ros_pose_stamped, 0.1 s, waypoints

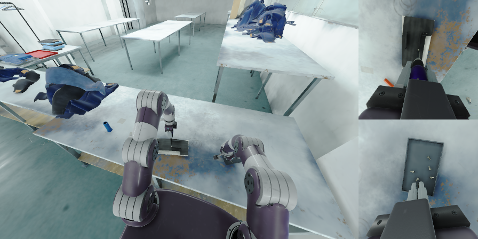R 545 -188 31, 26 -23 -94, -67 -74 0, 6. L 504 245 204, 0 -1 -100, -99 -17 0, 37. Base. Camera 22 26 883, 67 22 -71, 31 -95 0
right_pose: {position: {x: 0.5452, y: -0.1878, z: 0.0307}, orientation: {x: 0.920, y: -0.352, z: 0.163, w: 0.062}}
right_gripper: {position: 0.0062}
left_pose: {position: {x: 0.5036, y: 0.2450, z: 0.2040}, orientation: {x: 0.763, y: -0.646, z: 0.001, w: 0.002}}
left_gripper: {position: 0.0368}
base: {forward: 0.0000, left: 0.0000, turn_left: 0.000}

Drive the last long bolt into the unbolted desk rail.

right_pose: {position: {x: 0.5375, y: -0.1908, z: 0.0313}, orientation: {x: 0.876, y: -0.448, z: 0.158, w: 0.083}}
right_gripper: {position: 0.0000}
left_pose: {position: {x: 0.5035, y: 0.2452, z: 0.2050}, orientation: {x: 0.763, y: -0.646, z: 0.002, w: 0.003}}
left_gripper: {position: 0.0000}
base: {forward: 0.0000, left: -0.0005, turn_left: 0.000}
